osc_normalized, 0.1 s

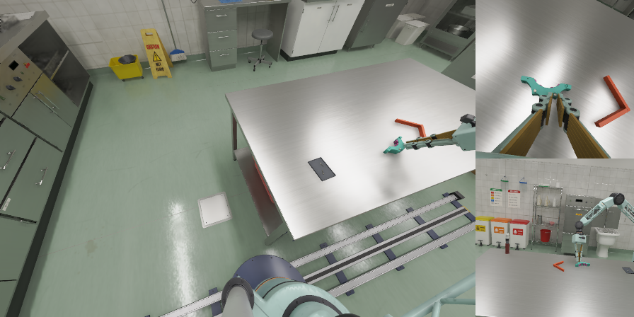R 970 -120 50, 22 42 -88, 96 -24 13, 13. Base. Head 38 56. Camera 36 254 666, 44 35 -83, 62 -79 0

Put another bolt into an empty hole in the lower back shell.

[0.000, 0.000, 0.044, 0.000, 0.000, 0.000, 0.85, 0.000, 0.000, 0.000, 0.000, 0.000]
